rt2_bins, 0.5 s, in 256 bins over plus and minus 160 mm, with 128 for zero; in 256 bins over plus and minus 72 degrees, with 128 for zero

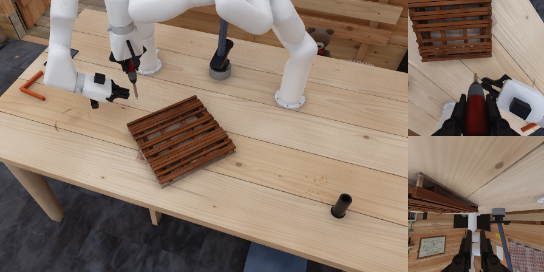R 355 -290 118, -42 78 -47, -88 -48 -1, 13. L 349 -231 270, 2 0 -100, 71 -70 1, 32. Camera 1209 348 1122, -59 -21 -78, -32 95 -1

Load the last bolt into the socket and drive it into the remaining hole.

0 147 79 203 85 106 132 136 201 159 105 128 128 128 255
